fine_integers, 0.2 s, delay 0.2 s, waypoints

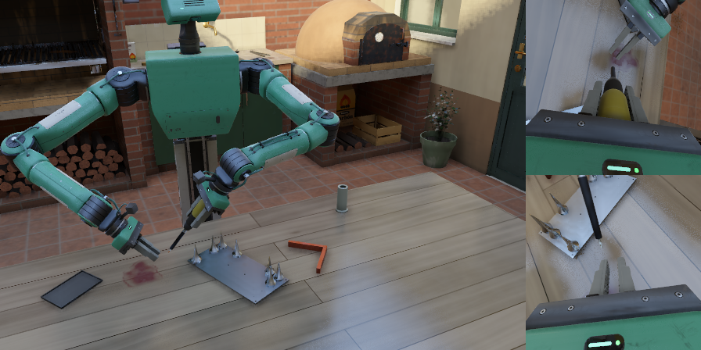R 593 -202 870, 18 69 -70, 97 -26 0, 14. L 611 -80 981, -14 -61 -78, -94 -17 30, 34. Base. Camera 1768 -149 1637, -88 21 -42, 24 97 -2
59338,-20158,87026,-20061,-15427,-8373,1385,61109,-7970,98149,19968,-15100,3518,3404,0,0,0

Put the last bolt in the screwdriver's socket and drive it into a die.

57896,-25983,88026,-20179,-17598,-7255,1385,54063,-3136,98149,22199,-16784,2220,40,-7,60,-7
